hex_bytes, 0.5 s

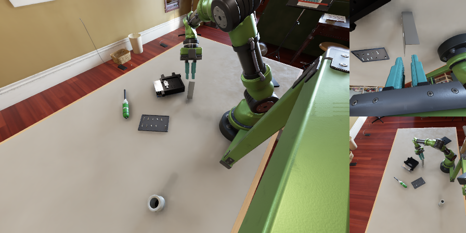R 75 373 516, 2 86 -52, 100 0 4, 18. Camera 537, 0 81 59, 100 0 0

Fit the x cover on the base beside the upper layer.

83081D8255B17E9434C98
